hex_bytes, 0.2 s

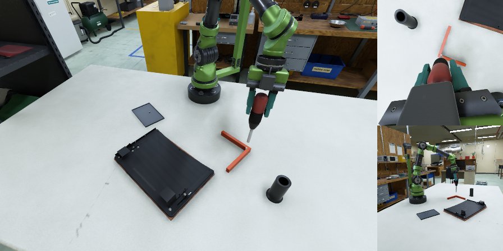R 196 343 421, -7 97 -22, -96 0 29, 41. Camera 542, -2 69 73, 100 2 0

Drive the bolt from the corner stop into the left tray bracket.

800800800800800800AC6
